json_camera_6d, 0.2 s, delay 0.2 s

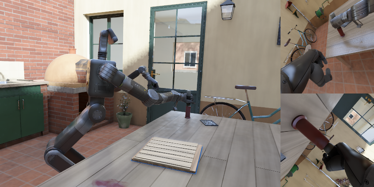R 462 65 1737, 99 13 -11, 10 5 99, 0, tips 33 58 108, 20 38 75, 5 39 76, -10 35 73, -22 34 72. L 117 -21 1921, -3 99 15, -100 -3 3, 7, tips 17 -32 106, 18 -63 108, 6 -43 74, -10 -41 66, -22 -39 59. Base. Camera 1198, 3 -99 -14
{"right": {"position": [0.462, 0.065, 1.737], "rotation": [-0.132, 0.991, -0.037, 0.104, 0.051, 0.993], "gripper": 0.000, "thumb": [0.033, 0.058, 0.108], "index": [0.020, 0.038, 0.075], "middle": [0.005, 0.039, 0.076], "ring": [-0.010, 0.035, 0.073], "little": [-0.022, 0.034, 0.072]}, "left": {"position": [0.117, -0.021, 1.921], "rotation": [-0.036, 0.145, -0.989, -0.999, -0.034, 0.032], "gripper": 0.007, "thumb": [0.017, -0.032, 0.106], "index": [0.018, -0.063, 0.108], "middle": [0.006, -0.043, 0.074], "ring": [-0.010, -0.041, 0.066], "little": [-0.022, -0.039, 0.059]}, "base": [0.000, 0.000, 0.000]}

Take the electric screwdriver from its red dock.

{"right": {"position": [0.463, 0.057, 1.735], "rotation": [-0.132, 0.991, -0.038, 0.104, 0.052, 0.993], "gripper": 0.000, "thumb": [0.035, 0.063, 0.103], "index": [0.021, 0.046, 0.059], "middle": [0.006, 0.040, 0.062], "ring": [-0.010, 0.040, 0.055], "little": [-0.022, 0.039, 0.052]}, "left": {"position": [0.117, -0.021, 1.921], "rotation": [-0.036, 0.145, -0.989, -0.999, -0.034, 0.032], "gripper": 0.007, "thumb": [0.017, -0.032, 0.106], "index": [0.018, -0.063, 0.108], "middle": [0.006, -0.043, 0.074], "ring": [-0.010, -0.041, 0.065], "little": [-0.021, -0.039, 0.058]}, "base": [0.000, 0.000, 0.000]}
